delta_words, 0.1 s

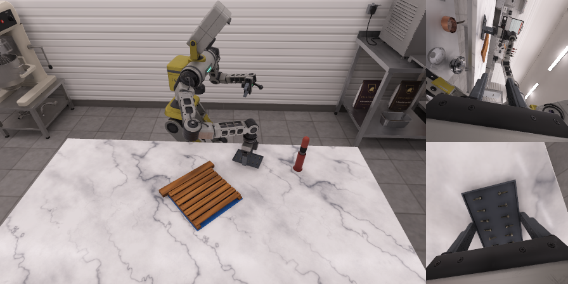R 175 964 990, 0 100 0, 42 0 91, 96. L 200 847 1478, -32 -1 -95, 0 -100 1, 40. Base. Camera 987, -1 65 76, 100 1 0

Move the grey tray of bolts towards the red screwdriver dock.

R right 1 up 3 away 1 tipaway 0 close 10 L right 0 tipaway 0 B500500500
